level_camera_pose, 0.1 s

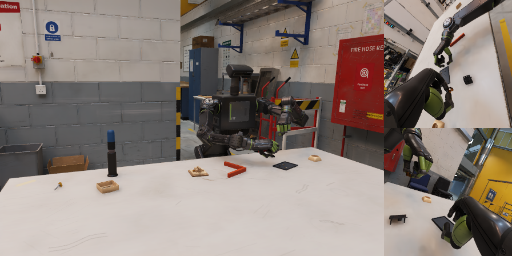R 438 416 1429, 65 74 16, 76 -62 -20, 5, tips 18 32 107, 18 62 108, 6 43 74, -10 40 66, -22 39 60. L 522 353 1576, 10 99 -9, 55 2 84, 0, tips 18 -37 106, 19 -57 107, 7 -44 66, -10 -41 60, -22 -41 54. Base. Camera 468, 0 19 98, 100 -1 0
R609604607565574516576438480005t500500500i500500500m500500500r500500500l500500500 L630588644510599491555502584000t500500500i500500500m500500500r500500500l500500500 B500500500

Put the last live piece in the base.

R610604607565574516576438480005r500500499l500501499 L626588642513599491541503591000t501498500i500501499r499500500l501500500
